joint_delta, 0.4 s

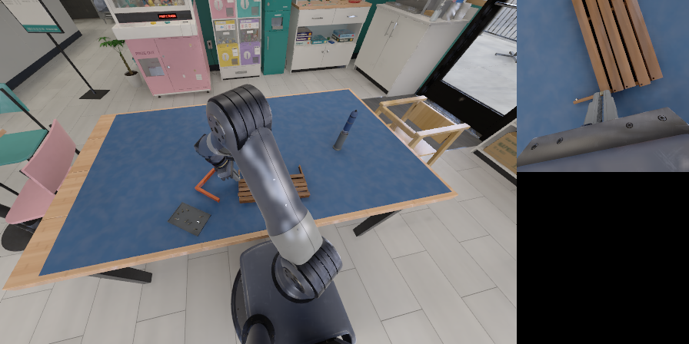R joints -28 47 84 -21 63 138, 474 141 43, -4 -39 -92, -99 14 -1, 6. Torso joints 430. Base. Camera 13 139 687, 59 -12 -80, -20 -98 0

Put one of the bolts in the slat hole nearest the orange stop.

R478529469465554533499 B500500500
